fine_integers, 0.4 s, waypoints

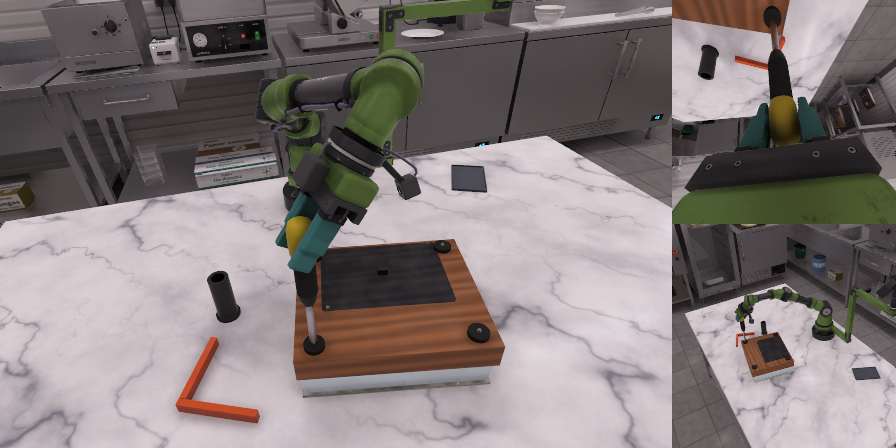R 561 -105 289, 12 -59 -80, 98 19 0, 39. Camera 941 -127 592, -80 16 -58, 23 97 -5
56144,-10490,28887,16457,20029,-5461,3864

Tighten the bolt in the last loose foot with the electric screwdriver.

56135,-10516,28199,16478,20048,-5455,2871
